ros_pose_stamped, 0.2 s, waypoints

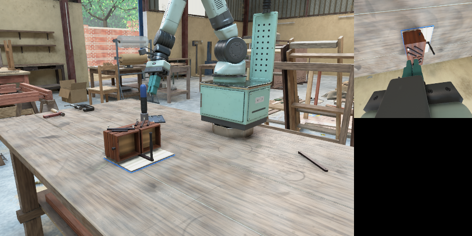R 374 -142 227, 44 14 -88, -13 99 9, 6. Camera 1030 668 389, -68 -69 -26, -71 70 -1
pose: {position: {x: 0.3741, y: -0.1417, z: 0.2268}, orientation: {x: -0.052, y: 0.969, z: 0.061, w: 0.233}}
gripper: {position: 0.0063}

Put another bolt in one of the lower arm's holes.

pose: {position: {x: 0.3859, y: -0.1292, z: 0.2006}, orientation: {x: -0.075, y: 0.962, z: 0.046, w: 0.257}}
gripper: {position: 0.0055}
